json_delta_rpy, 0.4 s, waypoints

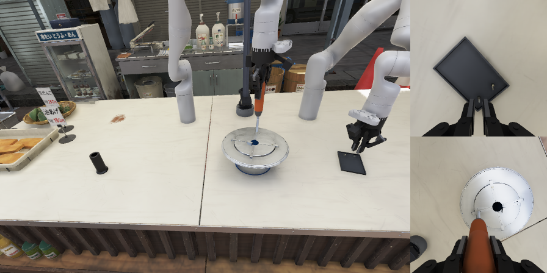R 362 12 288, 0 0 -100, 86 -51 0, 32. L 403 393 61, 0 0 -100, -87 -50 0, 11. Camera 1041 -112 574, -81 -11 -58, -8 99 -8

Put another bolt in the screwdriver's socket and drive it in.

{"right": {"position": {"x": -0.3, "y": -0.3, "z": -1.7}, "rotation": {"roll": 0.0, "pitch": -0.2, "yaw": 0.0}, "grip": 0.25}}
